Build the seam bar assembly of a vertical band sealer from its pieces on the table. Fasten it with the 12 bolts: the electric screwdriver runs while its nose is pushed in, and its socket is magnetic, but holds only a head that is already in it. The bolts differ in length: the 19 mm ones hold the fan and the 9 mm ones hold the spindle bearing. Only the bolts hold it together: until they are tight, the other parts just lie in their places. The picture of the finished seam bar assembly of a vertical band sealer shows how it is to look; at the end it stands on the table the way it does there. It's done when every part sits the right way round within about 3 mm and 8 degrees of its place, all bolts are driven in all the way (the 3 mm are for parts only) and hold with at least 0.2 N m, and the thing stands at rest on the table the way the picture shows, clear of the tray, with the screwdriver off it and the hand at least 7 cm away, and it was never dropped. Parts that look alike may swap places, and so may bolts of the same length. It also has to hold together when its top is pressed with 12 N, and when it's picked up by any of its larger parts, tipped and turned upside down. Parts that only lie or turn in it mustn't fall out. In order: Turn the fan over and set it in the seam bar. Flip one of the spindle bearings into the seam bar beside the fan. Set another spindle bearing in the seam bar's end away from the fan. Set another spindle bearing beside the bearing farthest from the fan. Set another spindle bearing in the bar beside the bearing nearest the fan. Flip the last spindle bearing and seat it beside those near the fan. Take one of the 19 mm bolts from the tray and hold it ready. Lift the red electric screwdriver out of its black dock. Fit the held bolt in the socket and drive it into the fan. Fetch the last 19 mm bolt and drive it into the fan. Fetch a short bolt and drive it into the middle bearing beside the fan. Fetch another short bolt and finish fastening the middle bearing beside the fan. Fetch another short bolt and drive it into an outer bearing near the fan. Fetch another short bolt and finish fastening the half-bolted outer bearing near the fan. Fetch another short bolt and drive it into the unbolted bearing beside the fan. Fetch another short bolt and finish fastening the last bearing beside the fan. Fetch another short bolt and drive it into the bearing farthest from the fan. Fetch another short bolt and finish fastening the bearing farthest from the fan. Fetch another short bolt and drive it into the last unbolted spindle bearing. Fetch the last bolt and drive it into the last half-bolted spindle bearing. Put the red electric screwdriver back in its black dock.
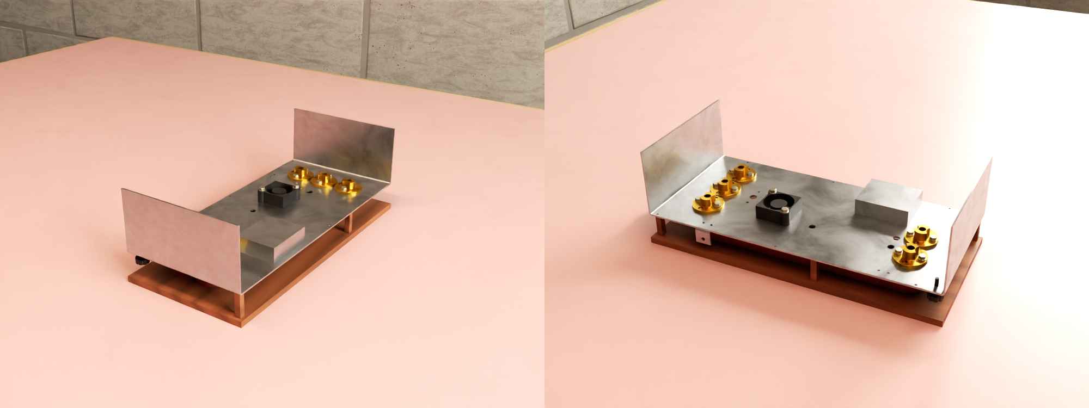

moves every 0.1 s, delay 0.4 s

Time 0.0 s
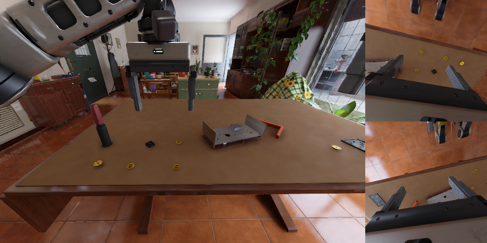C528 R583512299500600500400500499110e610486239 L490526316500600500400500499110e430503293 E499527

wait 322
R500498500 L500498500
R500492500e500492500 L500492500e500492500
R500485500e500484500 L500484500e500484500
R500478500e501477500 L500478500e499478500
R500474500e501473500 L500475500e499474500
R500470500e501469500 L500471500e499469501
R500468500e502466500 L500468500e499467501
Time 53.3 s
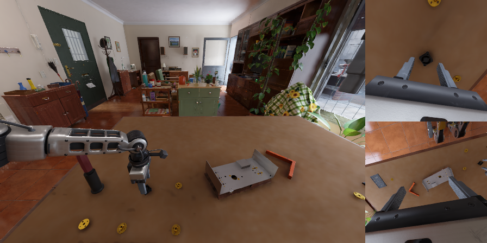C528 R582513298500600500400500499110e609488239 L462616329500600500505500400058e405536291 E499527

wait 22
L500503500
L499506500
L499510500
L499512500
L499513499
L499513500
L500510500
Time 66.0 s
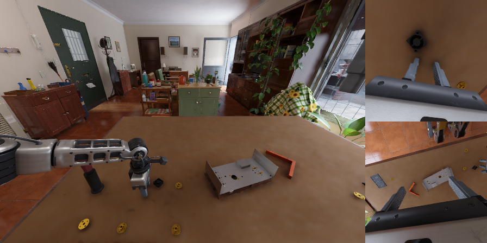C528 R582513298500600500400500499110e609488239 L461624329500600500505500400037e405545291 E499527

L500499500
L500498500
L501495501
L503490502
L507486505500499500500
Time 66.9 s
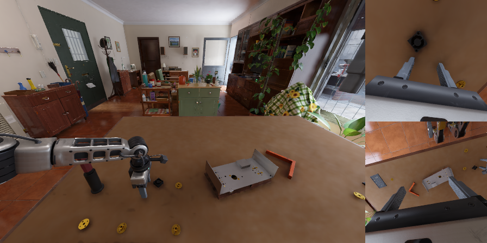C528 R582513298500600500400500499110e609488239 L462622330500600500505500400058e405544291 E499527

L514499510500498500500
L508501506
hold
L501501500
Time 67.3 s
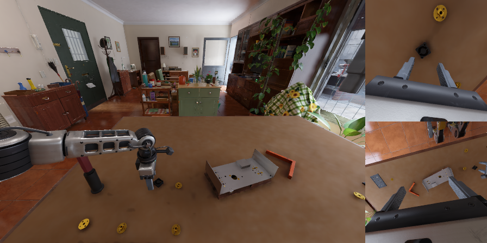C528 R582513298500600500400500499110e609488239 L468617335500600500509500400058e411543295 E499527

hold
hold
L500500500e497516497
hold
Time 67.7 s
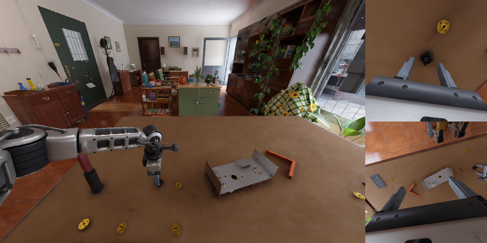C528 R582513298500600500400500499110e609488239 L473617338500600500511500401058e416543297 E499527

hold
hold
hold
hold
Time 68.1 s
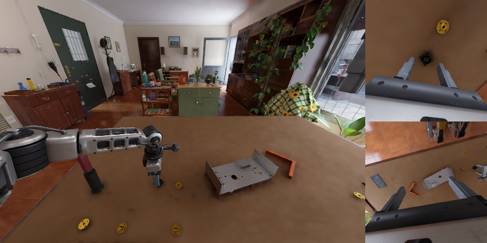C528 R582513298500600500400500499110e609488239 L473617337500600500510500401058e416546296 E499527

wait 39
L500501500
L500504500
L500507500
L500510500
L500512500501500500500
L500513500
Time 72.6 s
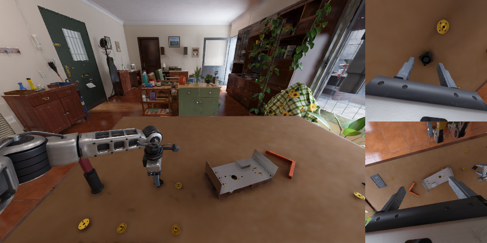C528 R582513298500600500400500499110e609488239 L473617338500600500511500401058e415547296 E499527

L500511500
L500507500
L500503500
L500501500
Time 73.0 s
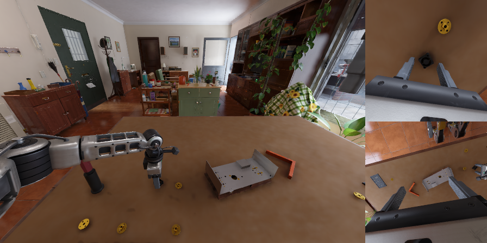C528 R582513298500600500400500499110e609488239 L473621337500600500511500401058e416549296 E499527

L500501500500500500479
hold
L500500500
L500500500500500500493
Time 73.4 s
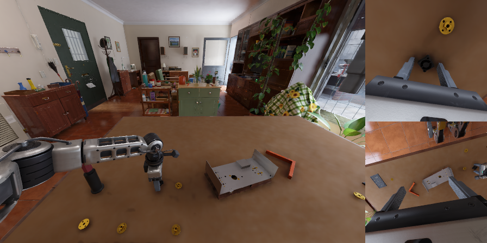C528 R582513298500600500400500499110e609488239 L473624337500600501511501401058e416551296 E499527

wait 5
Le499509498
hold
L500500500
hold
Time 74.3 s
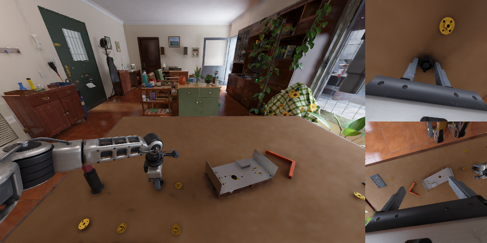C528 R582513298500600500400500499110e609488239 L473625338500600501511501401041e416551296 E499527

hold
hold
hold
hold
hold
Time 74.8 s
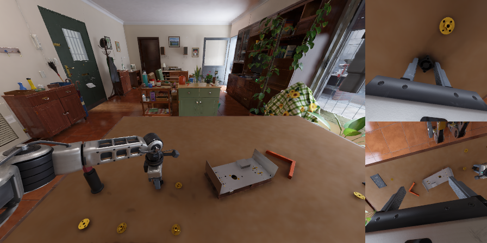C528 R582513298500600500400500499110e609488239 L473624338500600501511501401041e416553295 E499527

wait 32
R500501500500500501500
R501503500500501502500
R502505500501501504500e504503495
R503508501501502506500
R503510501501502508500e508507492
R503512501501502510500e509509490
R503514501502503512500e510511489
R502516502502504514500e512515489
